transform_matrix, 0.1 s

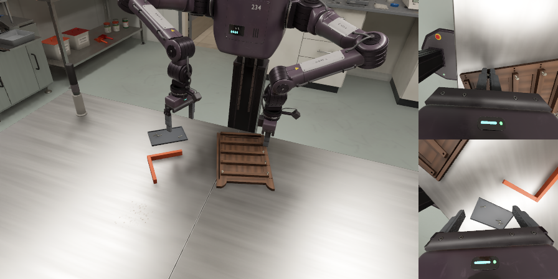R 454 -143 860, 0 -1 -100, 94 -35 0, 110. L 353 183 785, 0 0 -100, 100 6 0, 6. Base. Camera 1314 248 1490, -76 -24 -60, -33 94 4
right matrix: 0.348 0.937 -0.003 0.454 0.937 -0.348 -0.006 -0.143 -0.006 -0.001 -1.000 0.860; gripper: 0.110
left matrix: -0.056 0.998 0.000 0.353 0.998 0.056 0.005 0.183 0.005 0.000 -1.000 0.785; gripper: 0.006
base: 0.000 0.000 0.000

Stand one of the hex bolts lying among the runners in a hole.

right matrix: 0.346 0.938 0.004 0.454 0.938 -0.346 -0.006 -0.143 -0.004 0.005 -1.000 0.860
left matrix: -0.056 0.998 0.000 0.346 0.998 0.056 0.005 0.181 0.005 0.000 -1.000 0.785; gripper: 0.007
